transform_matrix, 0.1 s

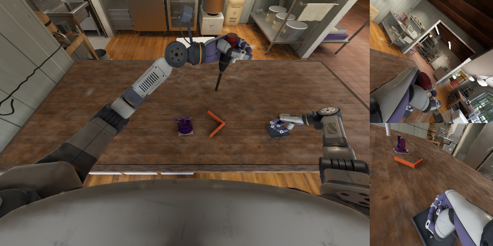R 470 -524 23, -20 26 -94, 73 68 4, 0, tips 18 38 106, 20 51 108, 6 43 71, -10 41 62, -22 40 56. L 496 -193 460, -51 -86 0, -86 51 -3, 9, tips 16 -16 126, 20 -37 117, 6 -43 77, -10 -39 76, -22 -36 74. Base. Head 0 58. Camera 119 0 657, 53 0 -85, 0 -100 0
right matrix: -0.651 0.733 -0.199 0.470 0.685 0.680 0.264 -0.524 0.328 0.035 -0.944 0.023; gripper: 0.000; thumb: 0.018 0.038 0.106; index: 0.020 0.051 0.108; middle: 0.006 0.043 0.071; ring: -0.010 0.041 0.062; little: -0.022 0.040 0.056
left matrix: -0.026 -0.862 -0.506 0.496 0.017 0.505 -0.863 -0.193 1.000 -0.031 0.002 0.460; gripper: 0.009; thumb: 0.016 -0.016 0.126; index: 0.020 -0.037 0.117; middle: 0.006 -0.043 0.077; ring: -0.010 -0.039 0.076; little: -0.022 -0.036 0.074
base: 0.000 0.000 0.000
head: 0.002 1.013

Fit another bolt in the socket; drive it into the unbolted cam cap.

right matrix: -0.624 0.751 -0.216 0.472 0.676 0.657 0.334 -0.509 0.393 0.063 -0.918 0.037; thumb: 0.018 0.039 0.105; index: 0.020 0.050 0.107; middle: 0.007 0.043 0.071; little: -0.021 0.040 0.056
left matrix: -0.030 -0.862 -0.506 0.496 0.011 0.506 -0.863 -0.193 0.999 -0.032 -0.005 0.461; gripper: 0.006; thumb: 0.017 -0.018 0.126; index: 0.020 -0.036 0.118; middle: 0.006 -0.043 0.073; ring: -0.010 -0.041 0.066; little: -0.021 -0.039 0.059
head: 0.004 1.013
